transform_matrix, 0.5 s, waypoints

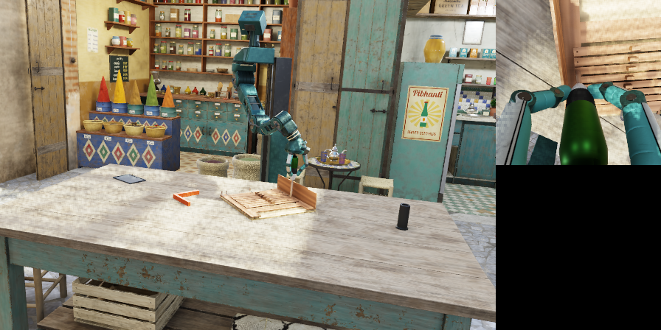R -76 551 138, 3 1 -100, 96 -27 2, 24, tips 0 -19 151, 18 11 151, -18 10 151. Base. Camera 468 2332 605, -18 -96 -23, -98 17 5
matrix: 0.269 0.963 0.027 -0.076 0.963 -0.269 0.014 0.551 0.020 0.022 -1.000 0.138; gripper: 0.024; thumb: 0.000 -0.019 0.151; index: 0.018 0.011 0.151; middle: -0.018 0.010 0.151
base: 0.000 0.000 0.000

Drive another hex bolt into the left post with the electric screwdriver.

matrix: 0.269 0.963 0.026 -0.075 0.963 -0.269 0.015 0.551 0.021 0.021 -1.000 0.131; gripper: 0.009; thumb: 0.001 0.003 0.139; index: -0.021 -0.001 0.126; middle: 0.020 -0.002 0.126
